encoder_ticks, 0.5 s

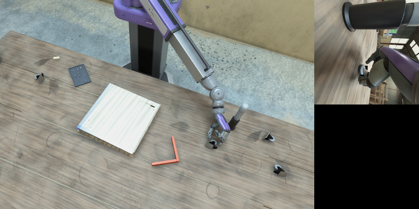R joints -59 68 246 -68 -28 23, 574 646 25, 72 -20 -66, 33 94 7, 26, tips 15 17 122, 15 78 123, 6 37 86, -9 32 78, -19 32 70. Torso joints 690. Base. Camera 1148 484 1107, -51 -14 -85, -35 93 5
1382,2826,246,1271,1724,2310,26,15,17,122,15,78,123,6,37,86,-9,32,78,-19,32,70,690,0,0,2048

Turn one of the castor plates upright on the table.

1387,2820,251,1262,1731,2318,25,15,18,122,15,76,123,6,37,87,-9,31,78,-18,32,71,690,0,0,2048
